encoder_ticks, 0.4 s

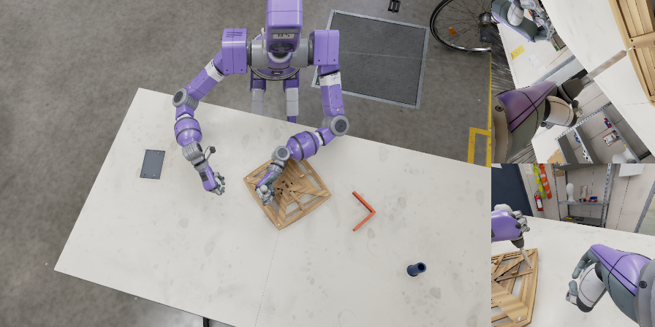R joints 58 50 -20 94 73 -58 25, 581 -242 84, 0 57 -82, 100 0 0, 0, tips 18 36 107, 18 58 108, 7 43 74, -10 40 66. L joints 83 15 -68 88 -24 -42 -15, 693 -47 166, 96 26 -5, -26 97 4, 0, tips 35 -64 102, 20 -39 67, 6 -38 66, -10 -35 60. Torso joints 356. Base. Camera 1170 -88 1689, -40 -4 -92, -1 100 -3
2712,2616,1820,3121,2884,1393,2334,0,18,36,107,18,58,108,7,43,74,-10,40,66,2997,2223,1275,3049,1780,1567,1880,0,35,-64,102,20,-39,67,6,-38,66,-10,-35,60,356,0,0,2048

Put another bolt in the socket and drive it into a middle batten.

2712,2615,1819,3120,2884,1393,2334,0,18,36,107,18,57,108,6,43,73,-10,40,65,2988,2220,1277,3038,1768,1577,1888,0,34,-64,102,21,-47,57,5,-46,59,-11,-43,54,356,0,0,2048
